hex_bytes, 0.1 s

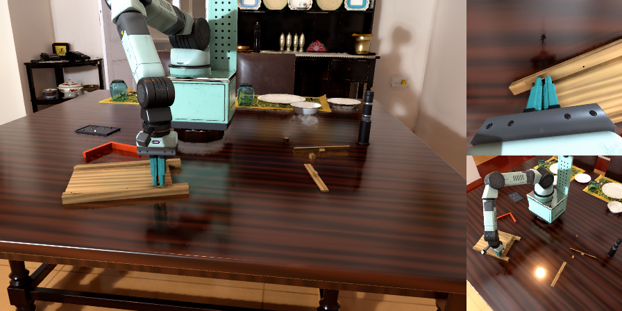R -187 389 927, -1 100 0, -100 -2 -2, 6. Camera 429, 0 33 94, 100 -1 0

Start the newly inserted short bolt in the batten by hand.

8007FE80D8047F7A21F67
